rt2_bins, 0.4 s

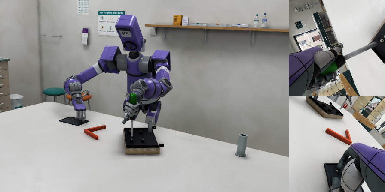R 570 -145 762, 7 7 -100, 72 69 10, 14, tips 18 24 104, 18 62 108, 6 43 74, -10 40 66. L 841 310 938, 59 73 -34, -75 65 11, 0, tips 66 -95 79, 21 -31 72, 5 -28 61, -10 -25 54. Base. Camera 2004 725 1324, -92 -31 -23, -33 94 4

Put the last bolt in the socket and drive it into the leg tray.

0 128 128 128 128 128 128 213 128 128 128 128 128 128 128 128 128 128 128 128 128 128 157 128 128 128 255 128 128 128 128 128 128 128 128 128 128 128 128 128 128 128
